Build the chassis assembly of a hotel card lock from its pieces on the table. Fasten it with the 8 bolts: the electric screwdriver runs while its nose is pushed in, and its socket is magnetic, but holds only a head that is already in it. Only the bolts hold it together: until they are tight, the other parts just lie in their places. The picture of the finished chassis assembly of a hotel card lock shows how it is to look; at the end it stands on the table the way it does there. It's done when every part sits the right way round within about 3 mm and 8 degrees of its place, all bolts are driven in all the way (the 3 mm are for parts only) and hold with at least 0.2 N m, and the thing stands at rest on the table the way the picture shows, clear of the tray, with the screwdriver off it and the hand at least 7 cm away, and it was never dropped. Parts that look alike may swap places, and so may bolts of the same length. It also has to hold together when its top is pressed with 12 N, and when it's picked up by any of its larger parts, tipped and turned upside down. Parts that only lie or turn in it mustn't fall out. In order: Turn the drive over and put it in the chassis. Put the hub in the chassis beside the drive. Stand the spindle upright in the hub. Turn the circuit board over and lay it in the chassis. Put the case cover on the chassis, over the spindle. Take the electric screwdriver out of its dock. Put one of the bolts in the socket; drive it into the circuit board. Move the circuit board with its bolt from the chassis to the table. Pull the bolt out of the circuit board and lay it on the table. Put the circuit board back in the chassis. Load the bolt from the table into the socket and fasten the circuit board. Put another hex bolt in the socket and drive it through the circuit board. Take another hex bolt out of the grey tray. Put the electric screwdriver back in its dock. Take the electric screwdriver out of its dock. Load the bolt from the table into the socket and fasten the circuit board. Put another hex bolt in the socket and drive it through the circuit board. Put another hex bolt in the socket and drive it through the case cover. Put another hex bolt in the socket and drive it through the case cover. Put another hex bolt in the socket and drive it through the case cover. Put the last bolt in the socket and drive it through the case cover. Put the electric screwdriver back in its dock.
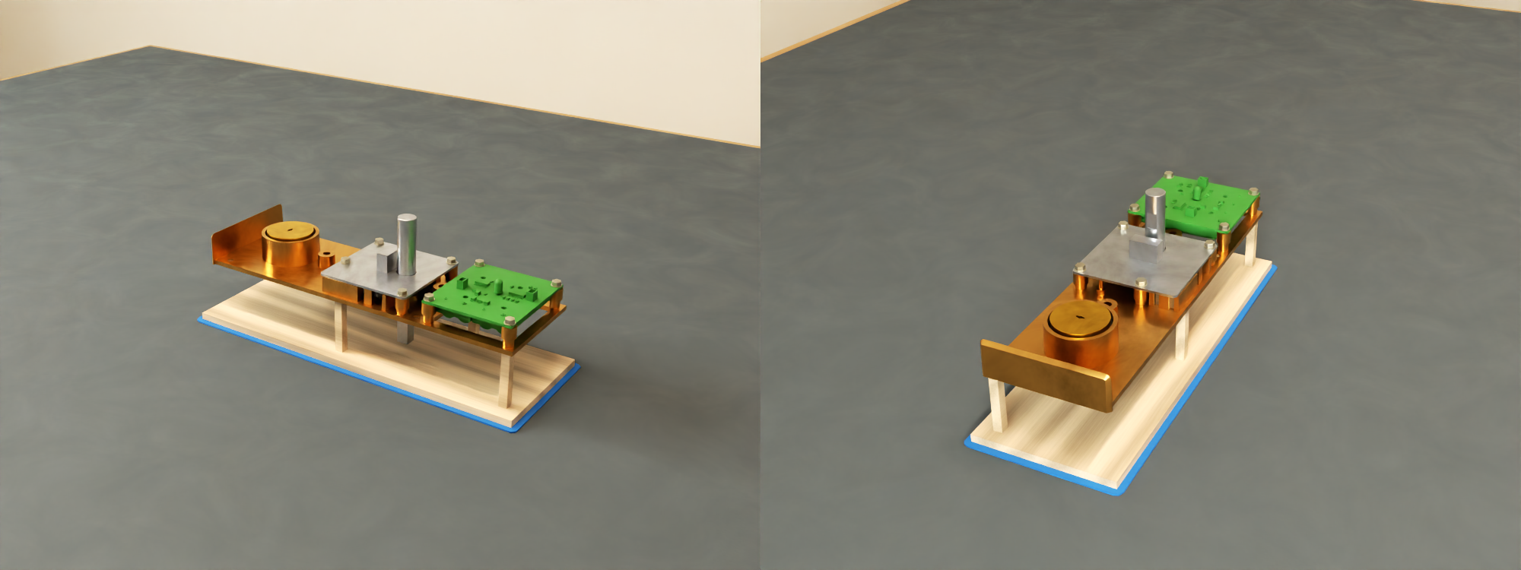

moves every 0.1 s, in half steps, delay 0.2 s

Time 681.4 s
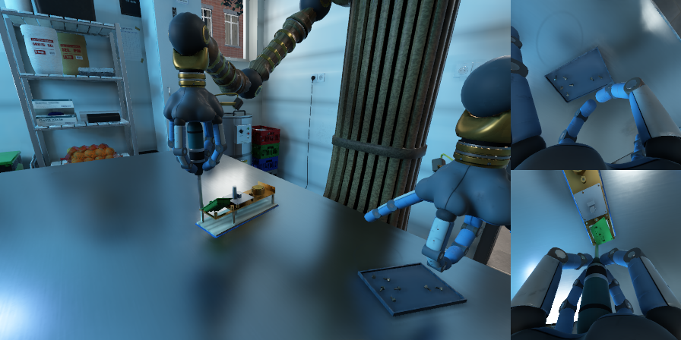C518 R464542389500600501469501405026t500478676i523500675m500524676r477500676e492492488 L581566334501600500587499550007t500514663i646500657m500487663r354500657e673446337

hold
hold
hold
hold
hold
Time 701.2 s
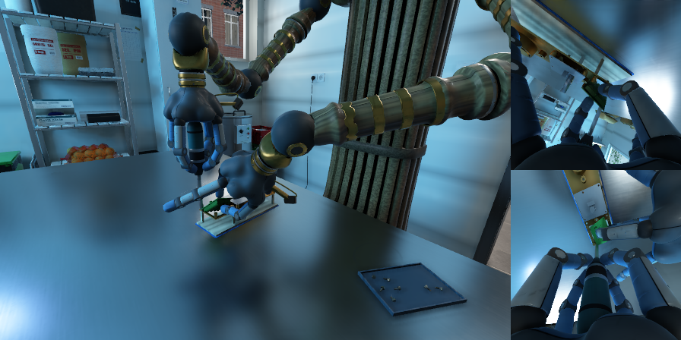C518 R464542389500600501469501405026t500478676i523501675m500524676r477500676e492492488 L480566388447570547538570439020t500520679i646500658m500480679r356500659e616482348

Lt500495500m500505500
Lt500495500
Lt500495500m500506500
Lt500495500m500506500
Lt500499499m500502499
Rm500463473 Lt500496497i499500501m500506496r498500498
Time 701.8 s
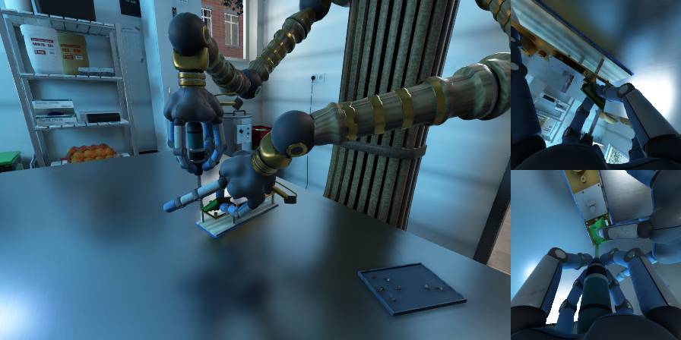C518 R464542389500600501469501405026t500478676i523501675m500524676r477500676e492492488 L480566388447570547538570439010t500515680i646500658m500485680r357500660e616482348

L500500502t500493495i494500505m500510493r502500502
Lt500492496i492500506m500511494r507500505
Li492500506r509500507
Li492500506r508500506
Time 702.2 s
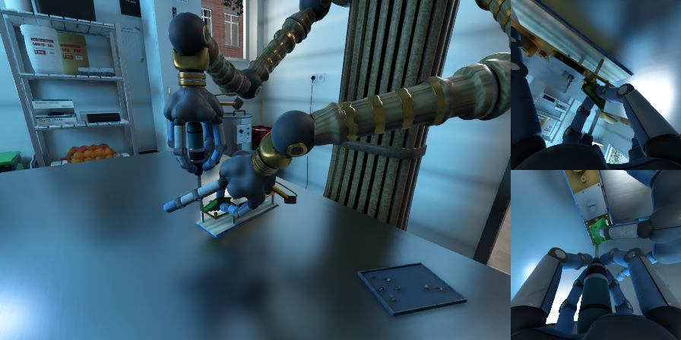C518 R464542389500600501469501405026t500478676i523501675m501524676r477500676e492492488 L480566388447570547538570439007t500514679i642500660m500487678r359500662e616483349

Li492500505r503500502
Li492500505r501500501
Li492500505
Li493500504r499500499
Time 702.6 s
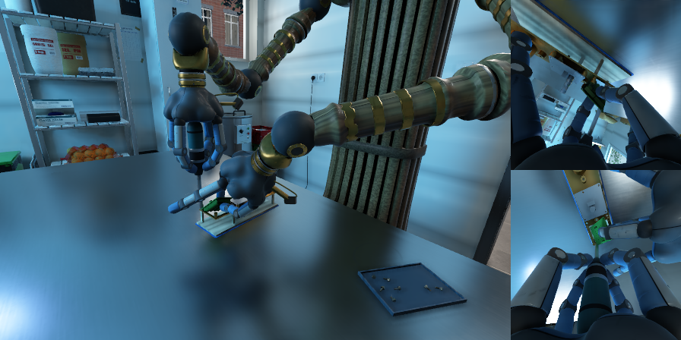C518 R464542389500600501469501405026t500478676i523501675m501524676r477500676e492492488 L480566388447570547538570439007t500513679i632500668m500487679r371500671e616483349

Li493500504
Li493500504r501500500
Li494500503r504500502
Li494500503r505500503
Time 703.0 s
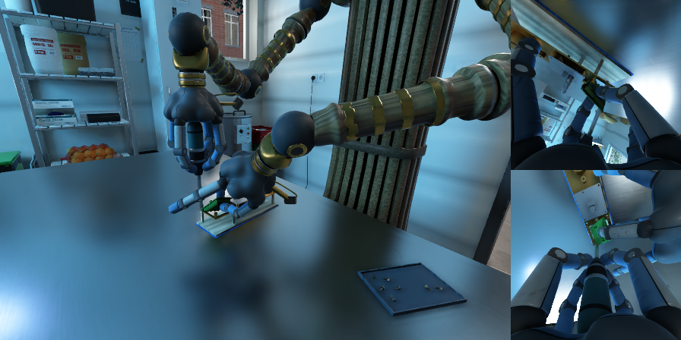C518 R464542389500600501469501405026t500478676i523501675m501524676r477500676e492492488 L480566388447570547538570439007t500513679i624500673m500487679r371500671e616483349

Li495500503r506500503
Lr505500503
Lr504500502
Lr503500501
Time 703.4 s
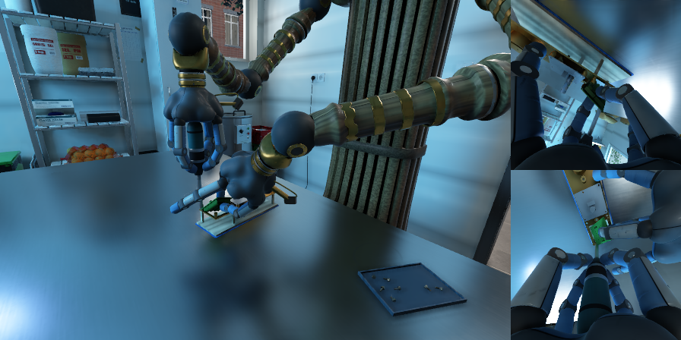C518 R464542389500600501469501405026t500478676i523501675m501524676r477500676e492492488 L480566388447570547538570439007t500513679i617500676m500487679r377500674e616483349

hold
Lr502500501
Lr504500501
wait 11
Rm499463473
hold
hold
hold
hold
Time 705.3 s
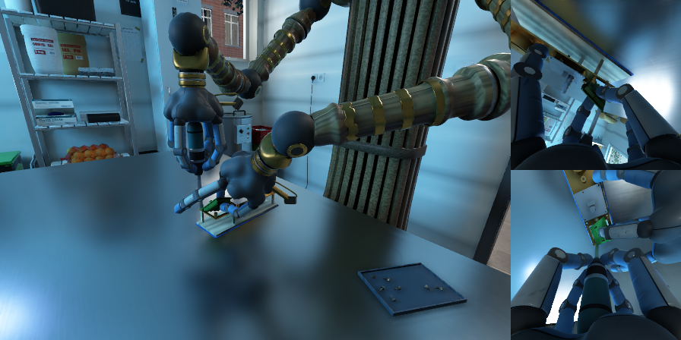C518 R464542389500600501469501405026t500478676i523501675m500524676r477500676e492492488 L480566388447570547538570439007t500513679i616500677m500487679r385500677e616483349

hold
Rt499520487
Rt499520487
Rt499520487i468501477
Rt499520487
Rt499520487
Rt499520487
Rt499520487
Rt499520487 Lm499510494
Rt499520487
Rt499520487
Rt499520487
Rt499520487
Rt499520487 Lm500510495
Rt499520487
Rt499520487
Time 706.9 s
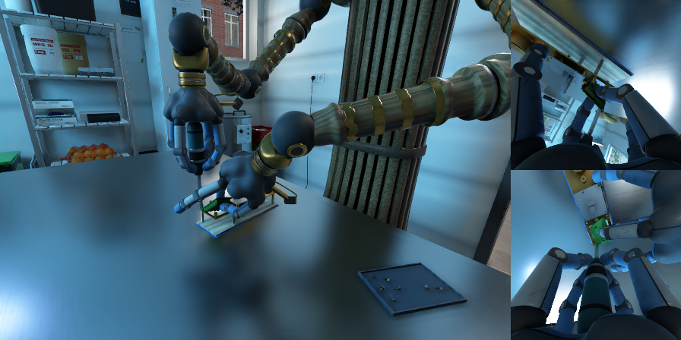C518 R464542389500600501469501405026t500478676i523501675m500524676r477500676e492492488 L480566388447570547538570439007t500513679i616500677m500487679r385500677e616483349

Rt499520487
Rt499520487
Rt499520487
Rt499520487
Rt499520487
Rt499520487
Rt499520487
Rt499520487
Rt499520487
Rt499520487r534502476
Rt499520487
Rt499520487
Rt499520487
Rt499520487
Rt499520487
Rt499520487
Rt499520487m500463473
Rt499520487
Rt499520487
Rt499520487
Rt499520487
Rt499520487
Rt499520487
Rt499520487
Rt499520487
Rt499520487
Rt499520487
Rt499520487
Rt499520487
Rt499520487
Rt499520487
Rt499520487
Rt499520487
Rt499520487
Rt499520487
Rt499520487
Rt499520487
Rt499520487
Rt499520487
Rt499520487
Rt499520487
Rt499520487
Rt499520487
Rt499520487
Rt499520487
Rt499520487m499463473
Rt499520487
Rt499520487
Rt499520487
Rt499520487
Rt499520487
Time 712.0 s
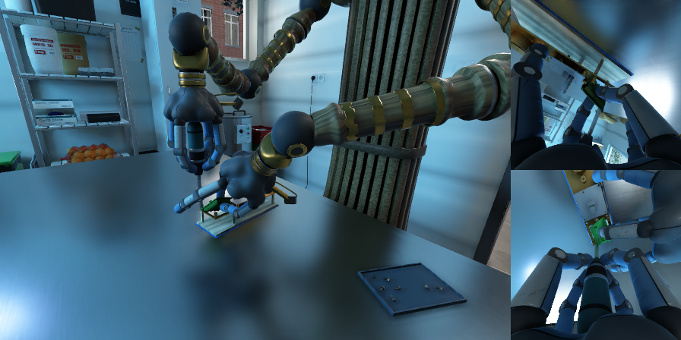C518 R464542389500600501469501405026t500478676i523501675m500524676r477500676e492492488 L480566388447570547538570439007t500513679i616500677m500487679r385500677e616483349

Rt499520487
Rt499520487
Rt499520487
Rt499520487
Rt499520487
R501494504t499520487 L500496502
Rt499520487 L502496502
R501492504t499520487 L502494502
R500490502t499520487 L502494502
R500488502t499520487 L504494499
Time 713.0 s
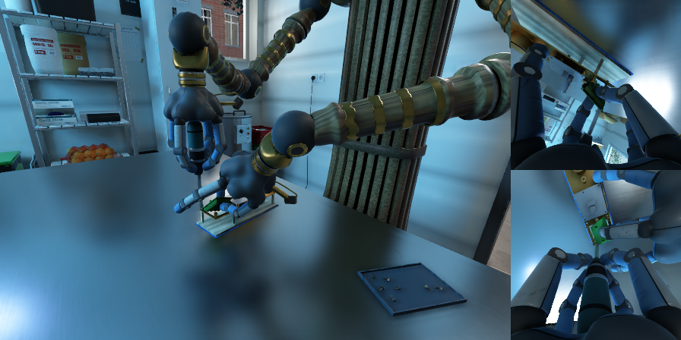C518 R464541389500600501469501405026t500478676i523501675m500524676r477500676e492492488 L480566388447570547538570439007t500513679i616500677m501487679r385500677e616482348

R500490502t499520487 L504494499
R501490504t499520487 L502492500
R501490504t499520487 L502492500
R499490504t499520487
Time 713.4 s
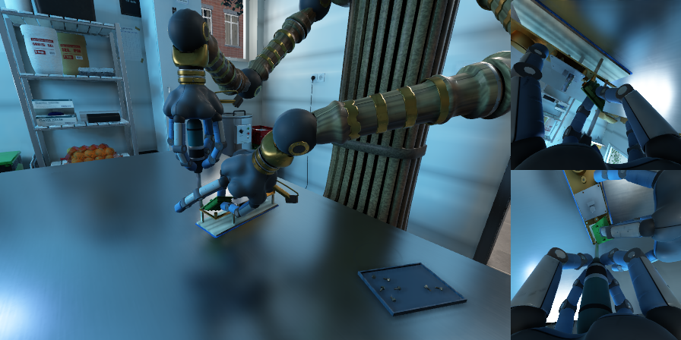C518 R464540389500600501469501405026t500478676i523501675m500524676r477500676e492492488 L481565387447570547538570439007t500513679i616500677m501487679r385500677e617482348

R500490502t499520487 L502496502
R500488502t499520487 L502494502
R500488502t499520487 L502494502e491494498
R501490504t499520487 L502494502
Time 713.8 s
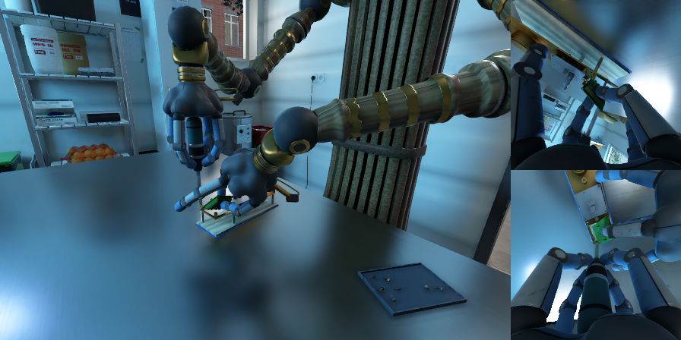C518 R464539389500600501469501405026t500478676i523501675m500524676r477500676e492491488 L481564387447570547538570439007t500513679i616500677m501487679r385500677e617482348

R501490504t499520487 L502496500
R501488504t499520487 Lm499510494
R500484502t499520487 L502496502
R500482502t499520487
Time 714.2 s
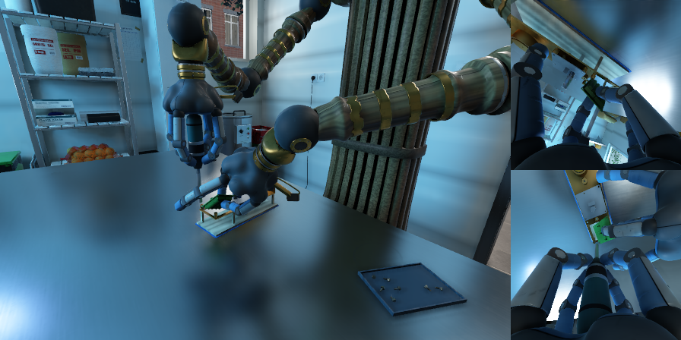C518 R464537389500600501469501405026t500478676i523501675m500524676r477500676e492491488 L481563386447570547538570439007t500513679i616500677m501487679r385500677e617481347

R503480504t499520487
R503484504t499520487
R501488504t499520487
Rt499520487
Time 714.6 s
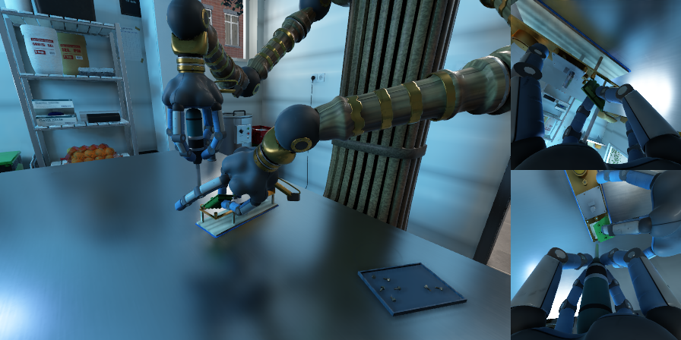C518 R464534389500600501469501405026t500478676i523501675m500524676r477500676e491490487 L481563386447570547538570439007t500513679i616500677m501487679r385500677e618480347

R500494502t499520487
Rt499520487 L500498502
Rt499520487
Rt499520487
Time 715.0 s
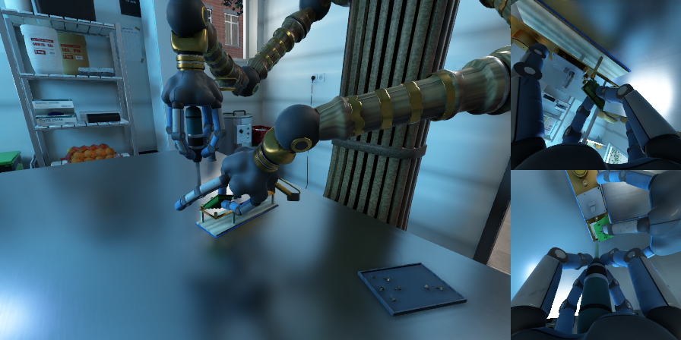C518 R464533389500600501469501405026t500478676i523501675m500524676r477500676e491490487 L481563386447570547538570439007t500513679i616500677m501487679r385500677e618480347

R501496504t499520487
Rt499520487
Rt499520487
Rt499520487
Rt499520487
Rt499520487
Rt499520487
Rt499520487
